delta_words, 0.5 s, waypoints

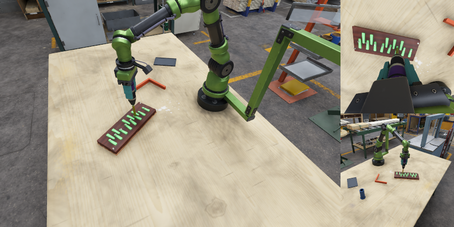R -159 495 599, -1 100 1, 16 -1 99, 37. Camera 1430, 1 72 70, 100 -1 0

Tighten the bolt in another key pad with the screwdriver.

R down 3 tipaway 0 close 10
